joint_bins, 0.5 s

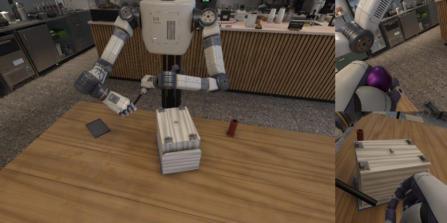R joints 44 18 -30 75 78 -96 -33, 534 -81 227, -42 12 -90, 28 96 0, 0, tips 19 41 106, 20 53 107, 7 45 63, -11 43 56, -22 42 51. L joints 32 19 -46 103 94 -85 -41, 329 -44 235, -44 -22 -87, 24 91 -35, 0, tips 36 -66 101, 20 -36 71, 6 -35 70, -9 -32 63, -22 -31 61. Torso joints 799. Base. Camera 1103 223 712, -77 -16 -62, -21 98 0

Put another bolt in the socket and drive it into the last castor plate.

125 129 128 137 128 127 134 0 128 128 128 128 128 128 128 128 128 128 128 128 128 128 128 128 128 128 128 128 128 128 0 128 128 128 128 128 128 128 128 127 128 128 128 128 128 128 128 128 128 128
